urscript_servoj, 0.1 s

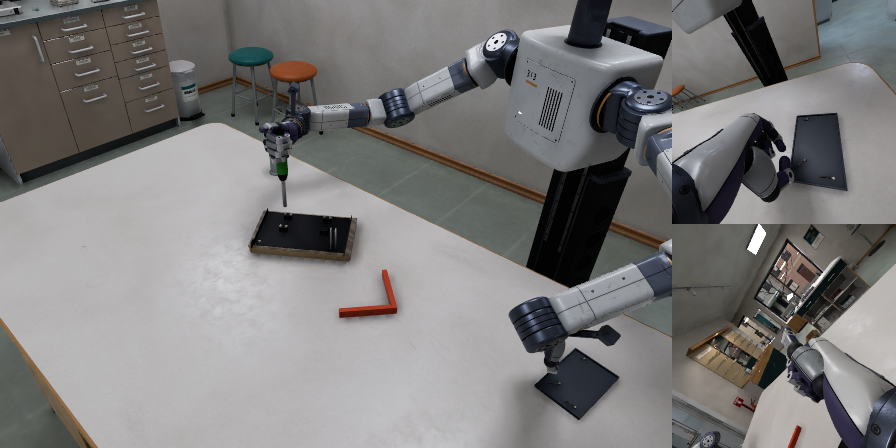R joints 46 34 -28 61 133 -53 6, 698 -195 278, -7 100 6, 100 7 4, 0, tips 54 100 78, 22 34 62, 5 29 63, -11 30 68, -28 41 74. L joints 76 65 -100 79 113 -98 -120, 396 444 60, -17 17 -97, 71 70 0, 0, tips 17 -36 106, 19 -58 108, 6 -43 71, -10 -40 64, -21 -39 57. Torso joints 672. Base. Camera 1034 867 856, -32 -74 -59, -92 39 0
servoj([0.7978, 0.5870, -0.4834, 1.0709, 2.3179, -0.9205, 0.1018]) # right
rq_move(255) # right
set_thumb([0.054, 0.100, 0.078]) # right
set_index([0.022, 0.034, 0.062]) # right
set_middle([0.005, 0.029, 0.063]) # right
set_ring([-0.011, 0.030, 0.068]) # right
set_little([-0.028, 0.041, 0.074]) # right
servoj([1.3279, 1.1405, -1.7399, 1.3724, 1.9750, -1.7105, -2.0926]) # left
rq_move(255) # left
set_thumb([0.017, -0.036, 0.106]) # left
set_index([0.019, -0.058, 0.108]) # left
set_middle([0.006, -0.043, 0.071]) # left
set_ring([-0.010, -0.040, 0.064]) # left
set_little([-0.021, -0.039, 0.057]) # left
set_torso([0.672])
set_base([0.000, 0.000, 0.0000])

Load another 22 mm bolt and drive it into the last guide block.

servoj([0.7987, 0.5918, -0.4860, 1.0783, 2.3148, -0.9176, 0.1057]) # right
set_index([0.022, 0.036, 0.061]) # right
set_middle([0.005, 0.032, 0.059]) # right
set_ring([-0.011, 0.032, 0.064]) # right
set_little([-0.028, 0.041, 0.073]) # right
servoj([1.2924, 1.1226, -1.7422, 1.3484, 1.9640, -1.6791, -2.1200]) # left
rq_move(253) # left
set_thumb([0.017, -0.035, 0.106]) # left
set_index([0.019, -0.059, 0.108]) # left
set_middle([0.006, -0.043, 0.073]) # left
set_ring([-0.010, -0.040, 0.065]) # left
set_little([-0.021, -0.039, 0.059]) # left
